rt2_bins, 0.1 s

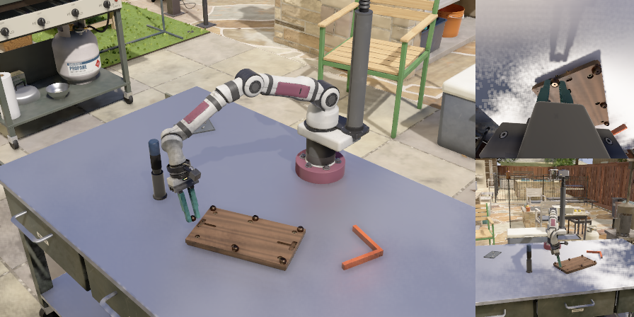R 523 -57 58, -1 26 -97, -99 15 5, 19. Camera 1370 1070 1114, -58 -63 -52, -72 69 -3

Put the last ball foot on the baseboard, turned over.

0 137 138 127 128 127 127 255
